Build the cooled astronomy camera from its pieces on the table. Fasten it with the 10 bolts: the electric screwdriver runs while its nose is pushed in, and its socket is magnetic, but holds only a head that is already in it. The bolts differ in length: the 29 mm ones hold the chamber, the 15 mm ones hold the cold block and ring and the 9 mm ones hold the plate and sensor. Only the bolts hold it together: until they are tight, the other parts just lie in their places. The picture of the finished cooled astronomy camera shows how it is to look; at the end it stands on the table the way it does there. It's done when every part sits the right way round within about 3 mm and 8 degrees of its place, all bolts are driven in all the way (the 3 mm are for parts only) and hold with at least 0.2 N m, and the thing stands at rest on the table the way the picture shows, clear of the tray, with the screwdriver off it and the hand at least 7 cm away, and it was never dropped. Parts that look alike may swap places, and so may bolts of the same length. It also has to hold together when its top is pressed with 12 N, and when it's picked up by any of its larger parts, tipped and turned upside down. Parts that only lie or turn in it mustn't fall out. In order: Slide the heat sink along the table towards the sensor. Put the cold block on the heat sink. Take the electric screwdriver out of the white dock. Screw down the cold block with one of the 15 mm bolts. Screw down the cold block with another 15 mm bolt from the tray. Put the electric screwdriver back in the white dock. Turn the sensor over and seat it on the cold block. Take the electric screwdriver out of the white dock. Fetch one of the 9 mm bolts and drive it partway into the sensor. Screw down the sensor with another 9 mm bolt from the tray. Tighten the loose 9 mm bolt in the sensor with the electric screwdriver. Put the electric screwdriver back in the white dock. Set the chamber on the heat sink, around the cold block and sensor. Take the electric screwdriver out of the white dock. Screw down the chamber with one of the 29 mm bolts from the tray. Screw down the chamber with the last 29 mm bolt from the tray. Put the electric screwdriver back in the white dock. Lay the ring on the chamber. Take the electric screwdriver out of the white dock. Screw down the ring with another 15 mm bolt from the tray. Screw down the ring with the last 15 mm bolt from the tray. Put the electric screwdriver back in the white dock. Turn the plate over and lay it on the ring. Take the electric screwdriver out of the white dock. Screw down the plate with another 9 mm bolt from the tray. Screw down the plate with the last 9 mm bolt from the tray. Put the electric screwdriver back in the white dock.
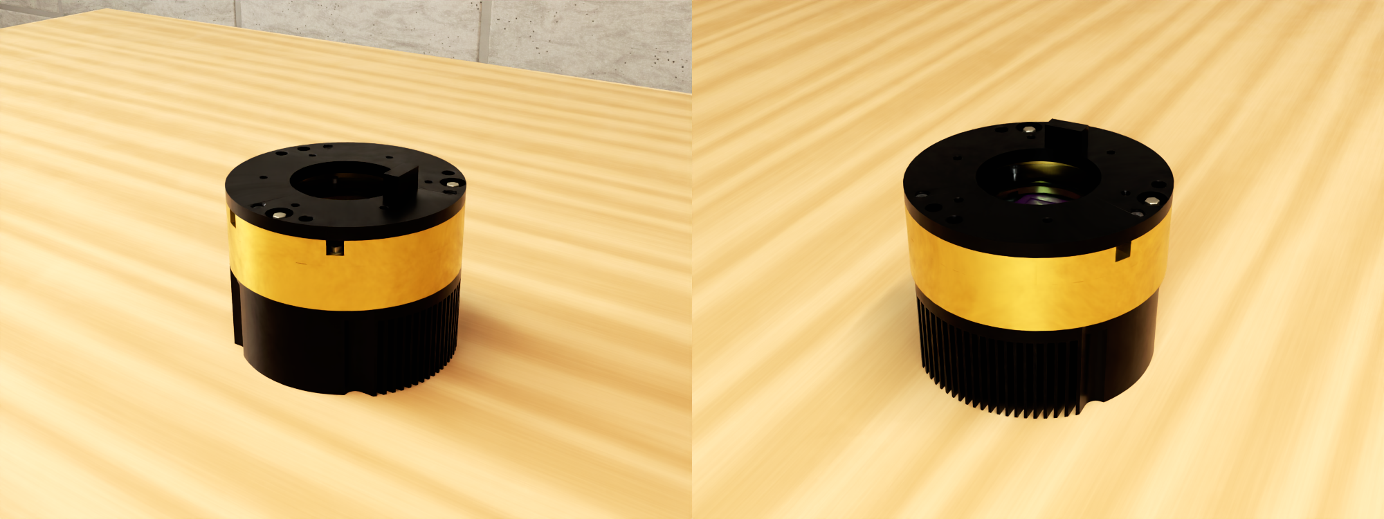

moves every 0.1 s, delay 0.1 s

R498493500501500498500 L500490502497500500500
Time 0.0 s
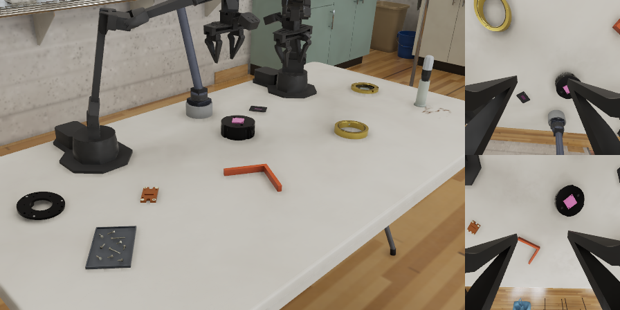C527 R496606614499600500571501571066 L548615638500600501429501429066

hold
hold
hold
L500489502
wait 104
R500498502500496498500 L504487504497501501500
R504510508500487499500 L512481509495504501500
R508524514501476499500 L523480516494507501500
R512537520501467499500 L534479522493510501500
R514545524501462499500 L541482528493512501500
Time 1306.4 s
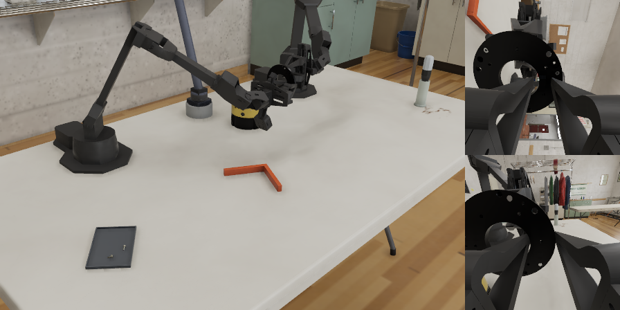C527 R550626623572499569569506428032 L542620631432500427499400501018

hold
hold
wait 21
R500487501502500498535
hold
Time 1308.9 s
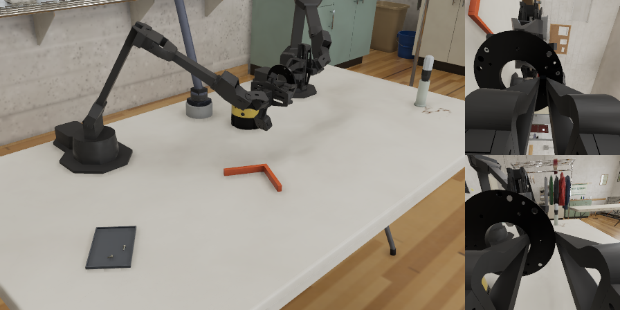C527 R550626623572499569569506428032 L542620631432500427499400500007

hold
R500488501
hold
hold
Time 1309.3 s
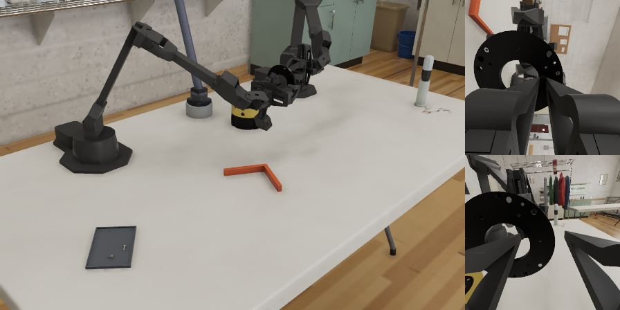C527 R550626623572499569569507428062 L542620631432500427499400500007

hold
hold
hold
hold
R500488501
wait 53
R496484497501500497500 L501489502497500500500
R489478491500500496500 L503484508496501500500
R481476482499500495500 L501481514494504498500
R474473473497500493500 L497478517492508495500
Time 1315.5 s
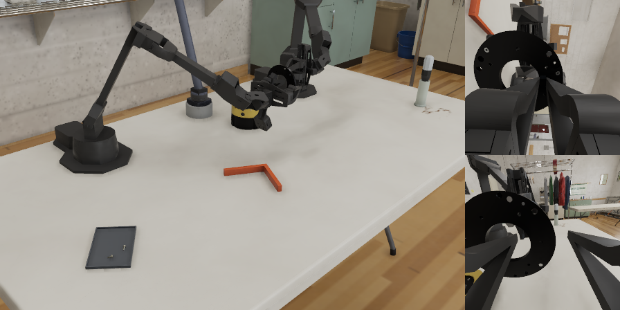C527 R550627623572499569569508428066 L543620631432500427499400500007

R473474465494499492464 L485479518491514491500
R476481457488499491500 L470487517491521486500
R481492448482498492500 L455492517489529480500
R485505441477497493500 L443497520487537475500
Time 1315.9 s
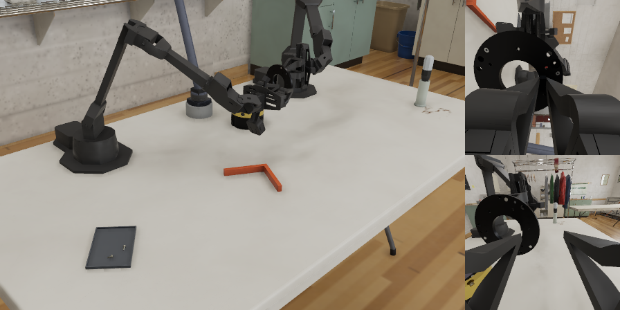C527 R543627614572502570570502428051 L539621636424505435491400503007

R486512434474496494500 L440504523487541470500
R487511430472496494500 L445509526487543466500
R487512427472496496500 L455513526486541464500
R486514428473496498500 L466517524486538464500
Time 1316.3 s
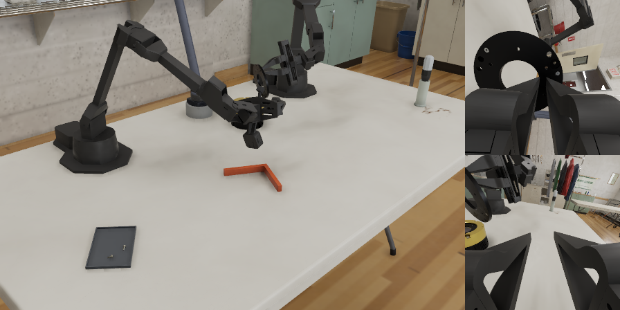C527 R539633595569517570572481433030 L522623642408525469467408523007

R484515429474496500500 L477520519486535464500
R481515431475497501500 L486523513486533464500
R477515431476497502500 L494525506485532463500
R473517431477497503500 L500527500483532461500
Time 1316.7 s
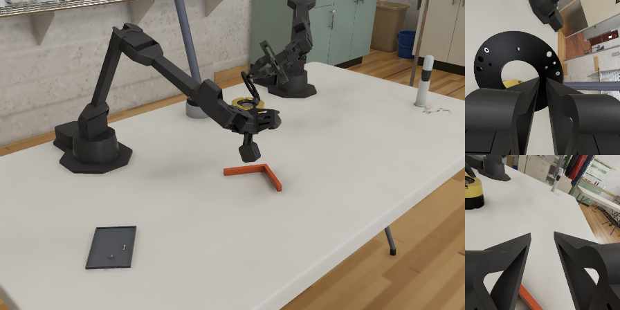C527 R534640573566537565575464444030 L514631649419559499449430550007

R470517432477497504500 L504525493482532459500
R468516433478498505500 L507520486481531458500
R466514434479498506500 L509513480481528460500
R462513435480498507500 L510507476482524464500
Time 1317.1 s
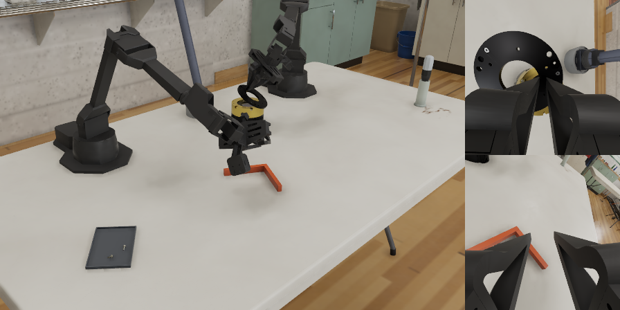C527 R525647553562555556579456457030 L515641649454588510448464577007

R459512434481498508500 L509503476484519471500
R457512432481499509500 L506501479486514478500
R455511433481499510500 L503501484489509485500
R453510436482499511500 L501502490493506491500
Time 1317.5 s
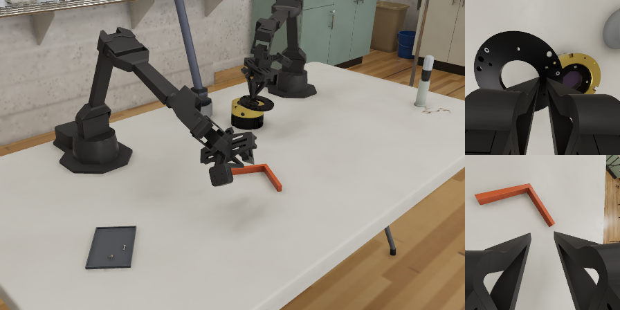C527 R512653533554571545584456467030 L518646643489599502460494591007

R450508439483499511500 L500501494
R447505440484500511500
R445504441485500511500
R443503443486500512500
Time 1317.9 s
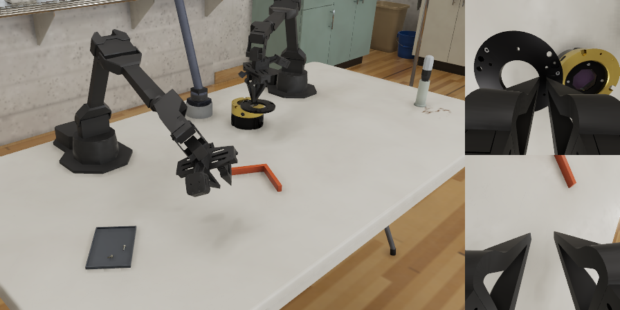C527 R497658515544584531589462476030 L519648641497600498464501593007

R442502445487500513500 L498496499
R442502447487501513500
R442500448487501513500
R441498449488501514500
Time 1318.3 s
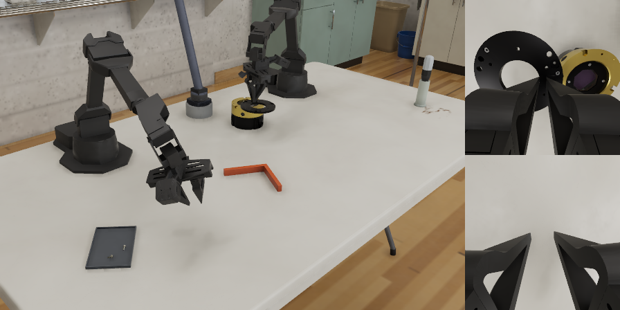C527 R479661498531593519594473480030 L519648641497600498464501593007

R440495452489501514500
R438493455490501514500
R440494460490502514500
R445497465491502513500
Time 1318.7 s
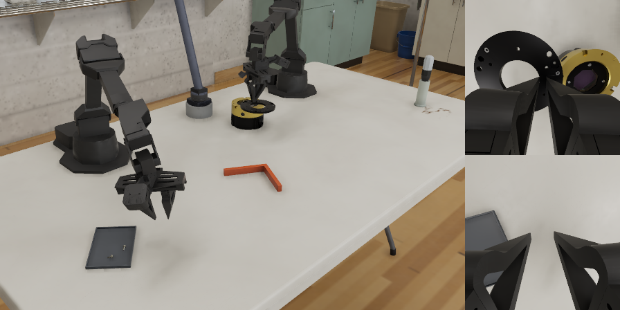C527 R461662484516598508597485481030 L519648641497600497464501593007

R455503472492502510500
R466510481495501507500
R477514488496500505500
R486514494498500503500
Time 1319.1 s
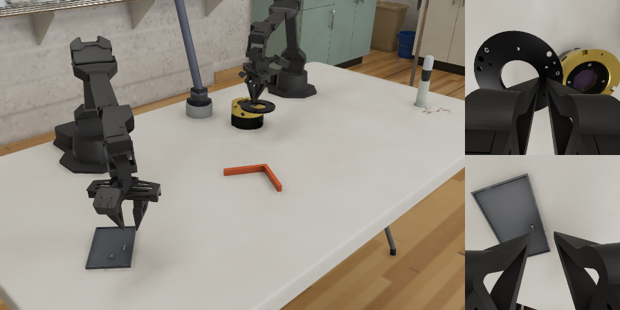C527 R446663475504600501598496480030 L519648641497600498464501593007

R493510497
hold
hold
hold
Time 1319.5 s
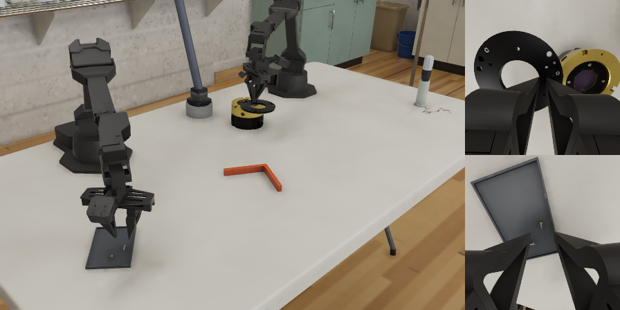C527 R442668474501600500598499480030 L519648641497600498464501593007

hold
hold
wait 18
L497491502498497501500
L494484506496491502500
